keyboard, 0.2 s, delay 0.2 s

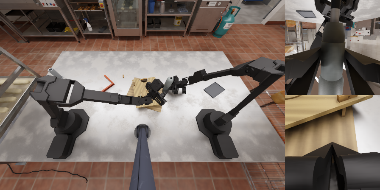R 179 633 437, -73 67 17, 23 1 97, 0. L 143 474 324, 79 23 57, -57 -6 82, 29. Head 0 60. Camera 1412, 0 87 50, 100 0 0

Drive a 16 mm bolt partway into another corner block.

L> d1 r15 w1 i1 x10
